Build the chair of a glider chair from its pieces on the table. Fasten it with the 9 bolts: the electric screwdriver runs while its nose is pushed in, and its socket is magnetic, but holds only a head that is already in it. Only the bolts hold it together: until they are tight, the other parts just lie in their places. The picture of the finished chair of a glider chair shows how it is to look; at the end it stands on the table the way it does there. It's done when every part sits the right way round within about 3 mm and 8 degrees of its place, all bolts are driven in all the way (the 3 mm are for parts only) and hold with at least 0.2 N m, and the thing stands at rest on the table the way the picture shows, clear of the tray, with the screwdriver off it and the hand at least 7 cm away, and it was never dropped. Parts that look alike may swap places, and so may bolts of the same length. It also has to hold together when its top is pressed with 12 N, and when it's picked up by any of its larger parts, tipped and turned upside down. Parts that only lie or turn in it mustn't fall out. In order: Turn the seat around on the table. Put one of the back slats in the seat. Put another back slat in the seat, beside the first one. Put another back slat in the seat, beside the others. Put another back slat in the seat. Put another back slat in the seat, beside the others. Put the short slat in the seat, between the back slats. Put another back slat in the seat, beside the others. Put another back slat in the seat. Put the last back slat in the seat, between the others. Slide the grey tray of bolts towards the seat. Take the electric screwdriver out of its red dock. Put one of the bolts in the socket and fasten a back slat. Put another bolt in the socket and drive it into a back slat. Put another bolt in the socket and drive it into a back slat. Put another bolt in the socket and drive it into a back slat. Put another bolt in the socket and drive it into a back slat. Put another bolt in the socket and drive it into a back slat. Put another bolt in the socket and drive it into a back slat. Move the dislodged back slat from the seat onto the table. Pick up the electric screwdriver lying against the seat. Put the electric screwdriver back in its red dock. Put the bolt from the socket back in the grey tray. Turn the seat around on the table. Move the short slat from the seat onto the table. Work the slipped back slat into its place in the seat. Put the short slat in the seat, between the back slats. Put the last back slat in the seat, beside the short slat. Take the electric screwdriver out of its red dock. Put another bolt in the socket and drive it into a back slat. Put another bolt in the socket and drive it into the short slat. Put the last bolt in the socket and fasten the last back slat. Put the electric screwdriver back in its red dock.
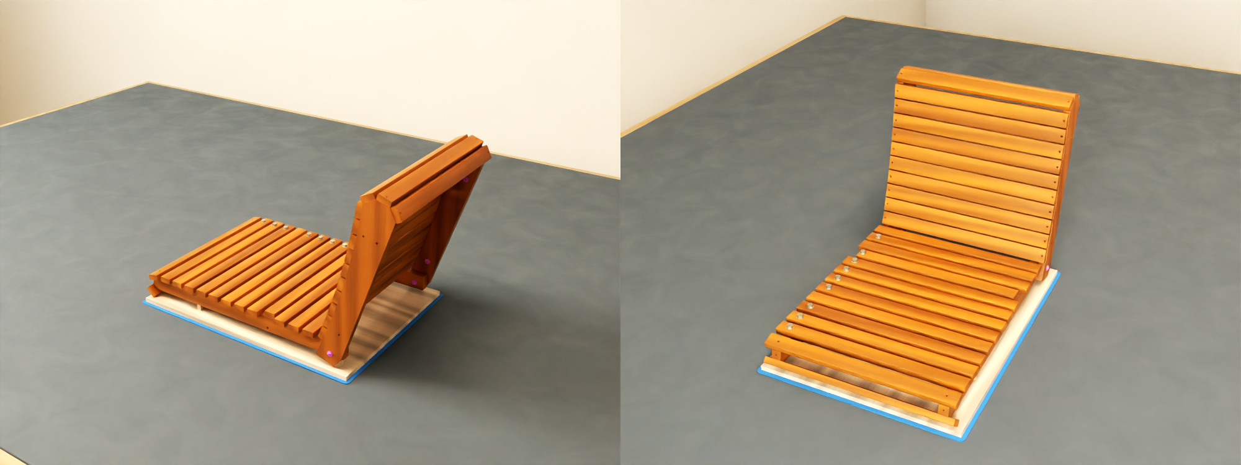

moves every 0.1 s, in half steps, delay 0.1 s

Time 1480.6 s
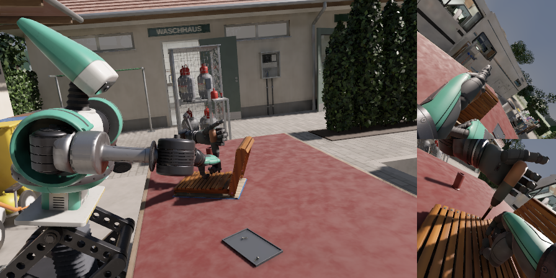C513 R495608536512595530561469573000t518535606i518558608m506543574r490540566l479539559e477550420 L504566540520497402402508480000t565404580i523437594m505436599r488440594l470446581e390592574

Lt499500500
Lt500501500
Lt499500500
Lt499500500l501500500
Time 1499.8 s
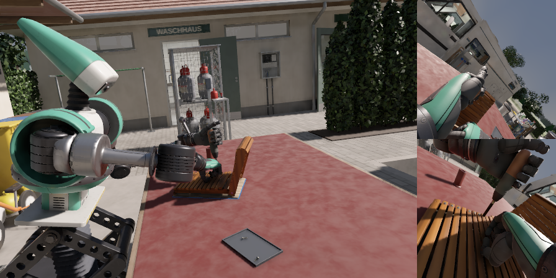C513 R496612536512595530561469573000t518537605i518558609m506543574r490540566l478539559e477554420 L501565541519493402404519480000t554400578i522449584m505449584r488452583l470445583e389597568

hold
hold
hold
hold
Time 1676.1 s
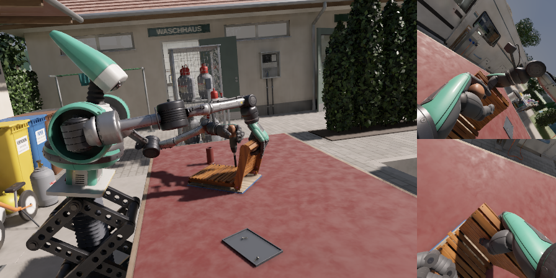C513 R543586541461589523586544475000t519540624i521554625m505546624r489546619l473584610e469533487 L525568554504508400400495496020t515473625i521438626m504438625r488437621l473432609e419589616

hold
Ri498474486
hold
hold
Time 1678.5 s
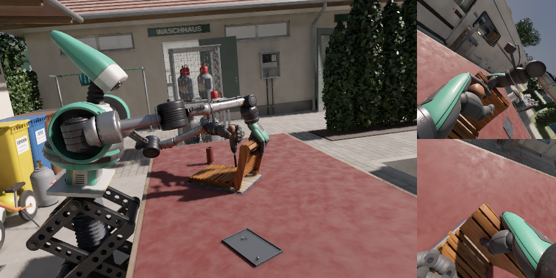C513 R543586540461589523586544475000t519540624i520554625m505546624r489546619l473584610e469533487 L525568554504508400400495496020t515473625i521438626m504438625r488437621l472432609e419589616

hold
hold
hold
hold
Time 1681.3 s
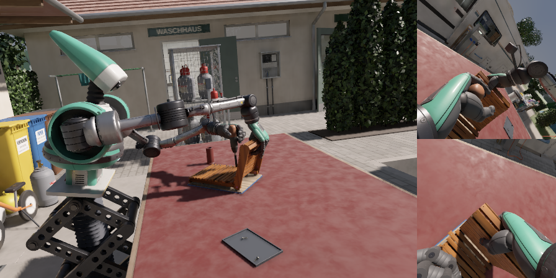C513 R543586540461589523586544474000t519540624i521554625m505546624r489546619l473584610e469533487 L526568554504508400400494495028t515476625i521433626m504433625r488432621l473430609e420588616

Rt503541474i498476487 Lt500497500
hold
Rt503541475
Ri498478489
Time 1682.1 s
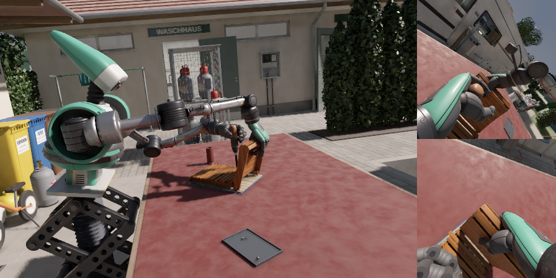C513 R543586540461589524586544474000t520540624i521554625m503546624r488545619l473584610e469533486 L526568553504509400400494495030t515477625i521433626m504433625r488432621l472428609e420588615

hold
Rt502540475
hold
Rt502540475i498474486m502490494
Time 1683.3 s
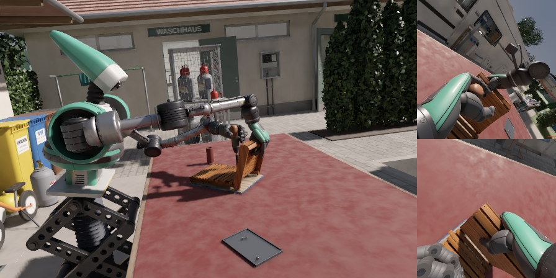C513 R543586539461589524586545474000t520541624i521554625m505546624r488545619l473584610e469533487 L528568553505509401400493495030t515477625i521433626m504433625r488432621l471429609e421588615

L500498486501506503500
Rr501498499
hold
hold
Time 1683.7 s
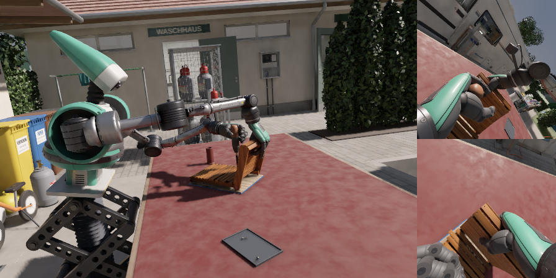C513 R543586539461589524586545474000t520541623i521555626m505546624r488545620l473584610e469533487 L528568553505510401400493495030t515478625i521433626m504433625r488432621l472429609e421588615

hold
Rr500499499
hold
hold
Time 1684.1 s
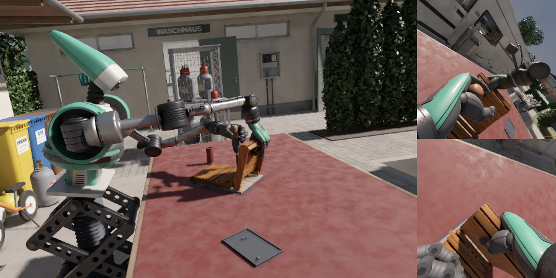C513 R543586539461589524586545474000t520541623i521555626m505546624r489545619l473584610e469533486 L528568553505510401400493495030t515478625i521433626m504433625r488432621l472429609e421588615

Rr500499500
hold
hold
L503498485
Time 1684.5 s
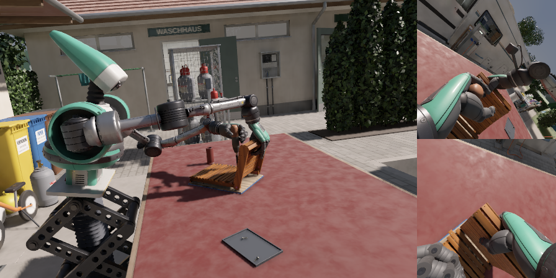C513 R543586539461589524585545474000t520541623i521555626m505546624r488545620l473584610e469533486 L528568553505510401400493495030t515478625i521433626m504433625r488432621l472429609e421588615

L504498483
L505498482
hold
hold
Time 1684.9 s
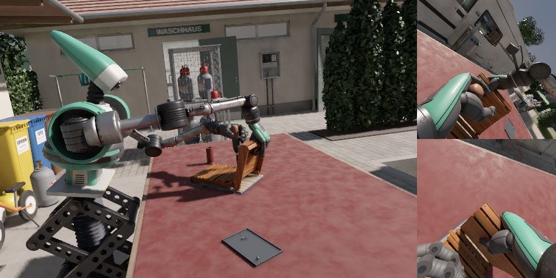C513 R544586539461589524585545474000t520541623i521555626m505546624r488545620l473584610e469533486 L528568552505510401400493494030t515478625i521433626m504433625r488432621l471429609e422588615

hold
Rr500498499
hold
hold
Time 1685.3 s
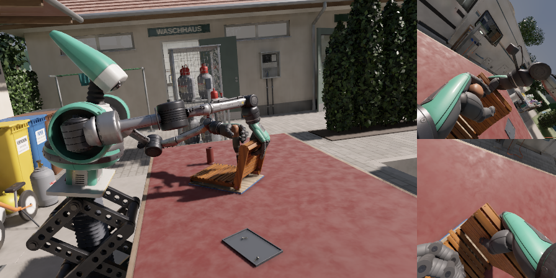C513 R544586539461589524585545474000t520541623i521555626m505546624r488545620l473584610e469533486 L529568552505510401400493494030t515478625i521433626m504433625r488432621l471429609e422588615

hold
hold
hold
hold
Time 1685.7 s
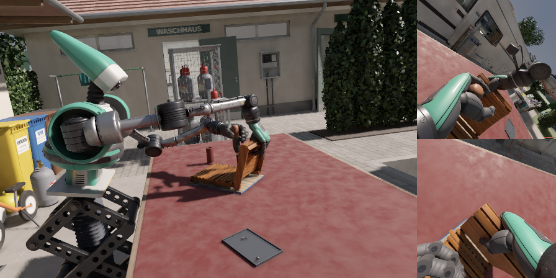C513 R544586539461589524585545474000t520541623i521555626m505546624r488545620l472584610e469533486 L529568552505510401400493494030t515478625i521433626m504433625r488432621l471429609e422587615

hold
hold
hold
hold
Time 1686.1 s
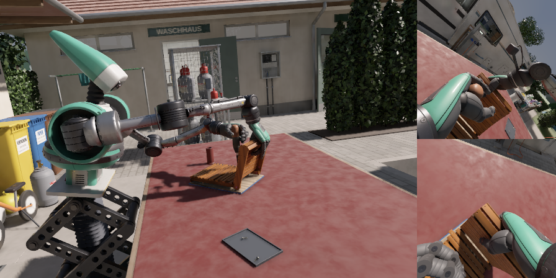C513 R544586539461589525585545474000t520541623i521555626m505546624r488545619l472584610e469533486 L529568552505510401400493494030t515478625i521433626m504433625r488432621l471429609e422587615

hold
L502498482
L503498481499506504500
L504498479
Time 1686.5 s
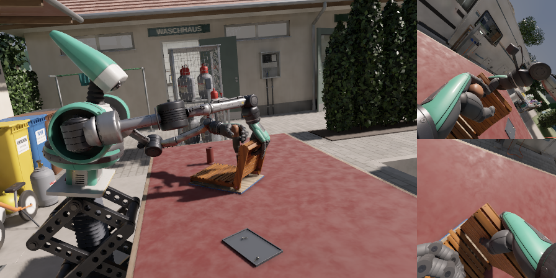C513 R544586539461589524585545474000t520541623i521555626m505546624r488545619l472584610e469533486 L529568552505510401400493494030t515478625i521433626m504433625r488432621l471429609e422587615

L504498479
hold
hold
hold
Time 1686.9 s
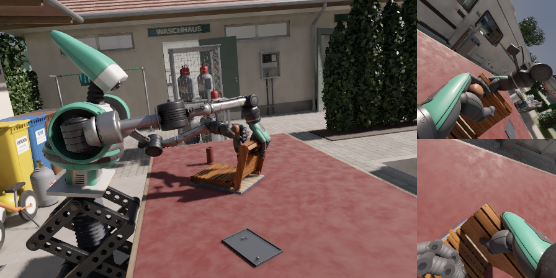C513 R544586539461589525585545473000t520541623i521555626m505546624r488544619l472584610e469533486 L530568552505510401400493494030t514478625i521433626m504433625r488432621l471429609e423587614

hold
hold
hold
hold
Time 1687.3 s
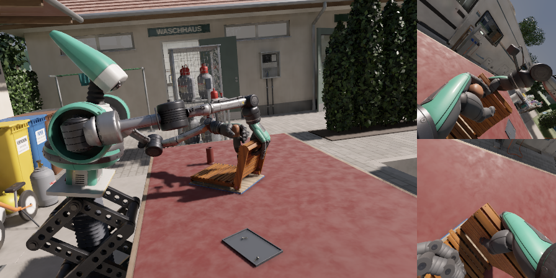C513 R544586539461589525585545473000t520541623i521555626m505546624r488544619l472584610e469533486 L530568552506510401400493494030t514478625i521433626m504433625r488432621l471429609e423587614

hold
hold
hold
hold
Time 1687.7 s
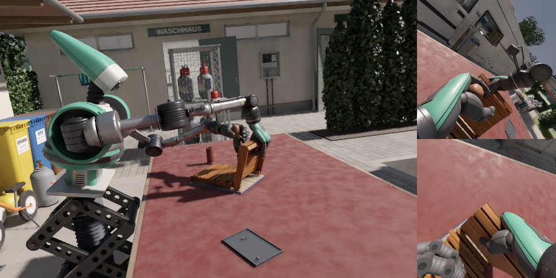C513 R544586539461589525585545473000t520541623i521555626m505546624r488544619l472584610e469533486 L530568552506510401400493494030t514478625i521433626m504433625r488432621l471429609e423587614

hold
hold
hold
hold
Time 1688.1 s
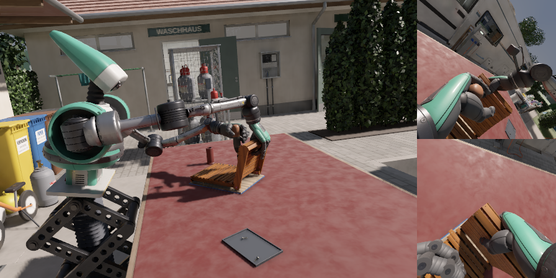C513 R544586539461589525585545473000t520541623i521555626m505546624r488544619l472584610e469533486 L530568552506510401400493494030t514478625i521433626m504433625r488432621l471429609e423587614

L501500479
L503500478
L504500476501508506500
L504500476
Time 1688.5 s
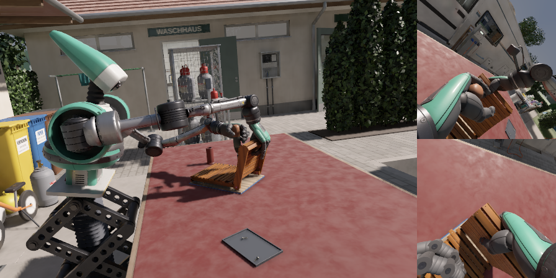C513 R544586538461588525585545473000t520541623i521555626m505546624r488544619l472584610e469533486 L530568552506510401400493494030t515478625i521433626m504433625r488432621l471429609e423587614

L504500476
hold
hold
hold
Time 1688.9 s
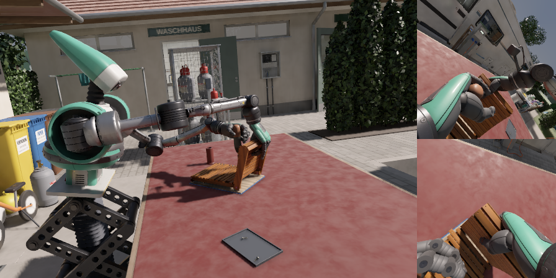C513 R544586538461588525585546473000t520541623i521555626m505546624r488544619l472584610e469533486 L530568552506511401401492494030t515478625i521433626m504433625r488432621l472429609e423587614

hold
hold
hold
hold
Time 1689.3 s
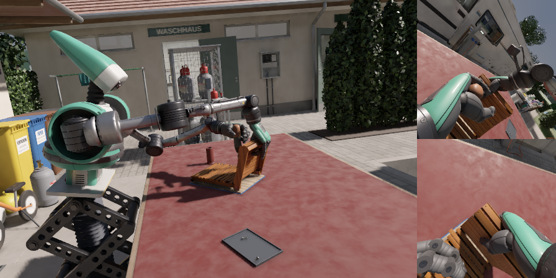C513 R544586538461588526585546473000t520541623i521555626m505547624r488544619l472584610e469533486 L530568551506511401401492494030t515478625i521433626m504433625r488432621l472429609e423587614

hold
R487492527
hold
hold
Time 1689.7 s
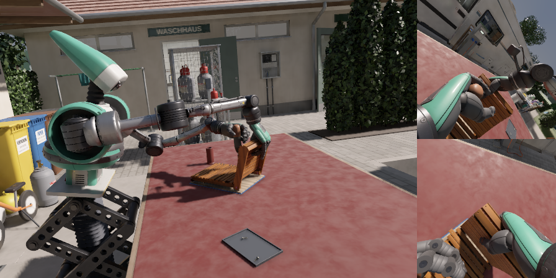C513 R544586538461588525585546473000t520541623i521555626m505546624r488544619l472584610e469533486 L530568552506511401400492494030t515478625i521433626m504433625r488432621l472429609e423587614

hold
hold
hold
hold
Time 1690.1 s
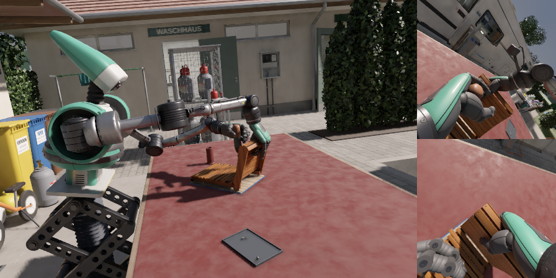C513 R544586538461588525585546473000t520541623i521555626m505547624r488544619l472584610e469533486 L530568552506511401400492494030t515478625i521433626m504433625r488432621l472429609e423587614

hold
L503500478
L504500476
L505500474
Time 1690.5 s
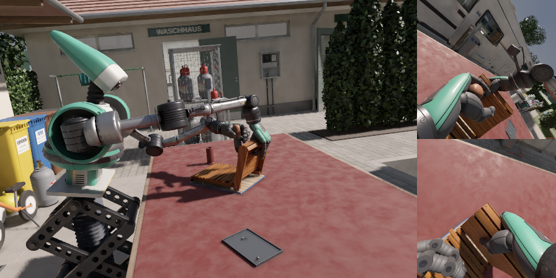C513 R544586538461588525585546473000t520541623i521555626m505546624r488544619l472584610e469533486 L530568552506511401401492494030t515478625i521433626m504433625r488432621l472429609e424587614

L503500473
hold
hold
L501500477
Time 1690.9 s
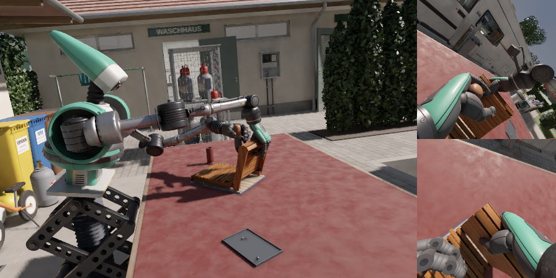C513 R544586538461588526585546473000t521541623i521555625m505546624r488544619l473584610e469533486 L531568551506511401401492493031t515479625i521433626m504433625r488432621l471429609e424587614

hold
hold
hold
hold
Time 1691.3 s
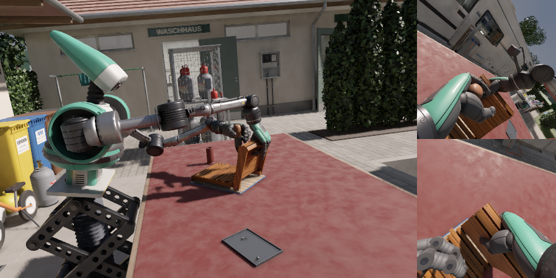C513 R544586538461588526585546473000t520542623i521555626m505546624r488544619l473584610e469533486 L531568551506511401400493493031t515479625i521433626m504433625r488432621l471429609e424587614

hold
hold
hold
hold
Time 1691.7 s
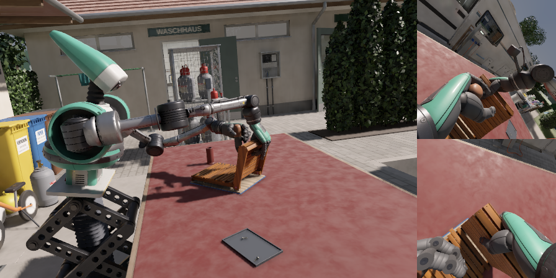C513 R544586538460588526585546473000t520542623i521555626m505546624r488544619l473584610e469533486 L531568551506511401400493493031t515479625i521433626m504433625r488432621l471429609e424587614

hold
hold
hold
hold
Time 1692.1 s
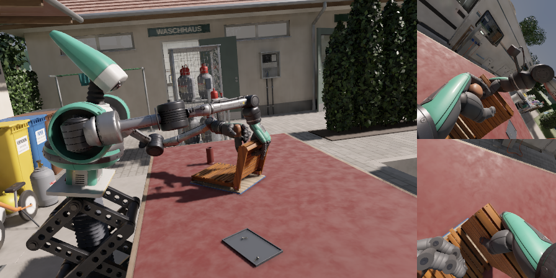C513 R544586538460588526585546473000t520542623i521555626m505546624r488544619l473584610e469533486 L531568551506511401400493493031t515479625i521433626m504433625r488432621l471429609e424587614

L502500475
L504500472
L504500472
L504500472
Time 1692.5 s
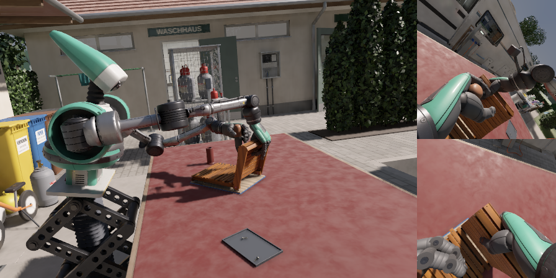C513 R544586538460588526585546473000t520542623i521555626m505546624r488544619l473584610e469533486 L532568551506511401400493493031t515479625i521433626m504433625r488432621l471429609e424586613

hold
L501500472
hold
hold
